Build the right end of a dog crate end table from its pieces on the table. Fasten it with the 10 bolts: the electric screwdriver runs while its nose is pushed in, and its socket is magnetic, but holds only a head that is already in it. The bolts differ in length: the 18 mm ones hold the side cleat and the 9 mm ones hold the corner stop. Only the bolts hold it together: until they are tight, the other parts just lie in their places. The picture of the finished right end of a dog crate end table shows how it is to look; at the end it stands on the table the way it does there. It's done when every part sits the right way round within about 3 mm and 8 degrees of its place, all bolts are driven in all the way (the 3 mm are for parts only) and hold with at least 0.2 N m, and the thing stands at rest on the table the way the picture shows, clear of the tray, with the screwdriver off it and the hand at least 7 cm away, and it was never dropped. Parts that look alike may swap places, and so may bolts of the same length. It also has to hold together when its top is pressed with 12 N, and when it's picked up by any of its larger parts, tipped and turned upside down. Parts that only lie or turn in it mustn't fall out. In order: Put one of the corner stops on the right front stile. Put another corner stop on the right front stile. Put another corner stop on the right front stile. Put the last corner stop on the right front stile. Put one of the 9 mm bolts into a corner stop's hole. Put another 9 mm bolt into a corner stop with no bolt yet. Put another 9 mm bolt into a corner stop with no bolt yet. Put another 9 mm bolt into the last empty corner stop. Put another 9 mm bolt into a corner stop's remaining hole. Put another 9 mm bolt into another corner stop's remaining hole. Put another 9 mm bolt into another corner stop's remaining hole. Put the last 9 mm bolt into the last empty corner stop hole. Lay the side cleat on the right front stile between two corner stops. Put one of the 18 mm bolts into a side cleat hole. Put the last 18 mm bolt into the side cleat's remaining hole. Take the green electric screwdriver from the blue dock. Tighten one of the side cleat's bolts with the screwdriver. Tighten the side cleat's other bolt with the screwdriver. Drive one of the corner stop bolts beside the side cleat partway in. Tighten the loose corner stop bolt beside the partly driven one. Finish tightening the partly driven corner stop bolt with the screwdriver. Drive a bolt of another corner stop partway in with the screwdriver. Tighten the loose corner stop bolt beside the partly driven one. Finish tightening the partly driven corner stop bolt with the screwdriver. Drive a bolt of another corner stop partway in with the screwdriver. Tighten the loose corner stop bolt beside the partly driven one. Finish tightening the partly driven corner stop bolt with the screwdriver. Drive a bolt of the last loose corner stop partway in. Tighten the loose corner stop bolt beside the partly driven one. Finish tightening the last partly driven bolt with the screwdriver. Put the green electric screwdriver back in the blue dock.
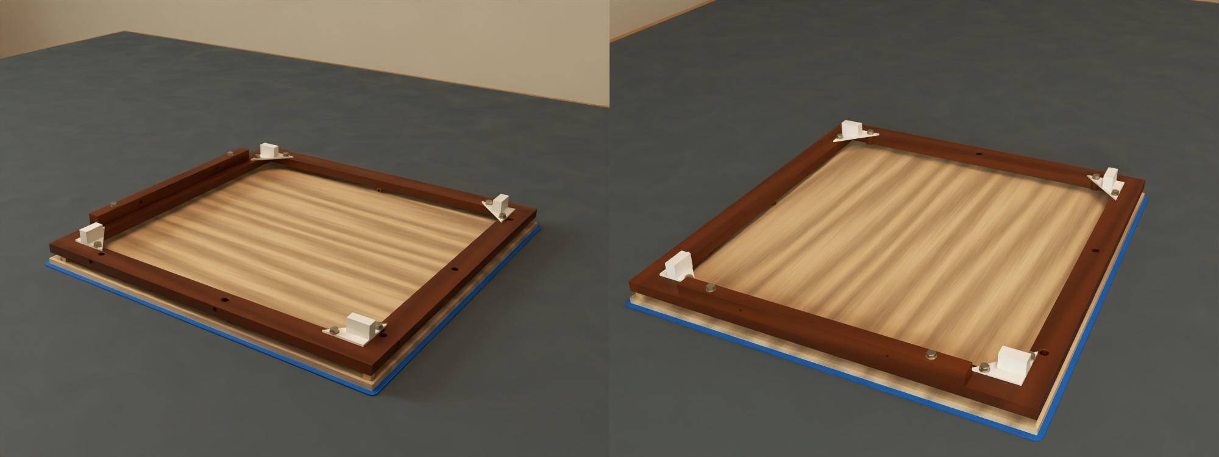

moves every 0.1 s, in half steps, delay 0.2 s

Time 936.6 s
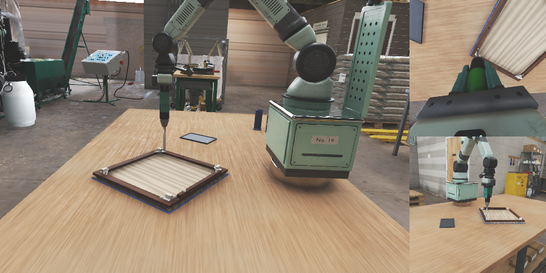C517 R471551502500600500512500401035e528435493

R500498500
hold
hold
hold
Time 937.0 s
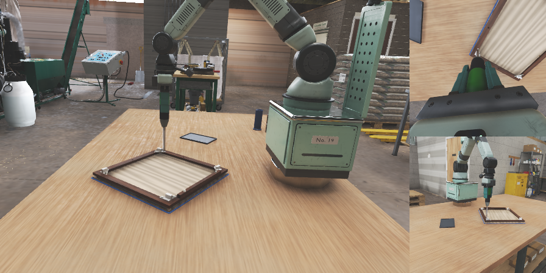C517 R471551502500600500512500401035e528435493

hold
hold
hold
hold
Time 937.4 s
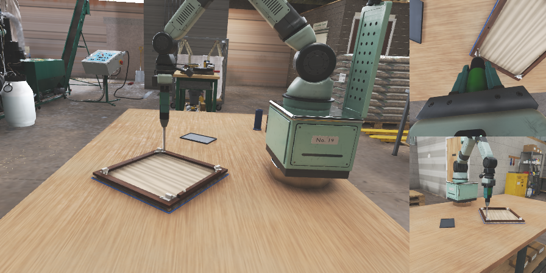C517 R471551502500600500512500401035e528435493

hold
hold
hold
hold
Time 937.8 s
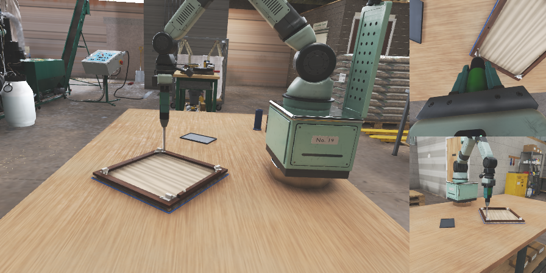C517 R471551502500600500512500401035e528435493

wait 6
R501502501
R501504501
R501508501
R501510501
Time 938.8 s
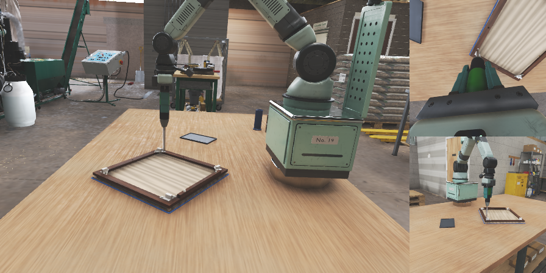C517 R471551502500600500512500401035e528435493

R503510500
hold
hold
hold
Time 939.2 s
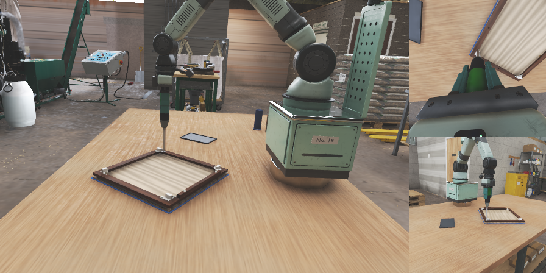C517 R471552502500600500512500401035e528435493

hold
hold
hold
hold
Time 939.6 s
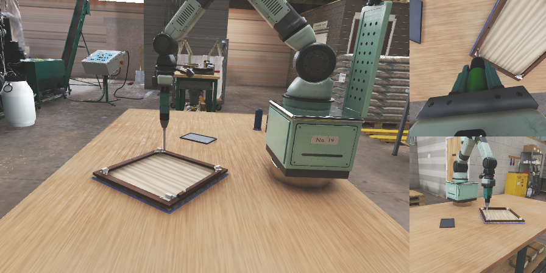C517 R471552502500600500512500401035e528435493

hold
hold
hold
hold
